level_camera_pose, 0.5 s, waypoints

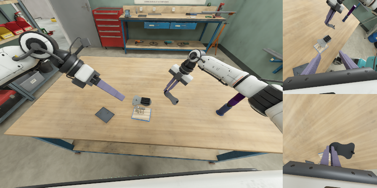R 171 463 439, -38 92 -1, 68 27 -68, 8. L -109 311 268, 58 81 5, 63 -41 -66, 80. Base. Head -4 49. Camera 591, 0 75 66, 100 0 0
R543616360462592499568527432008 L473578317558581505563459434080 B500500500 E500500

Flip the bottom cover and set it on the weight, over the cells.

R528591350424565497559568457000 L479577322592539507520470407080
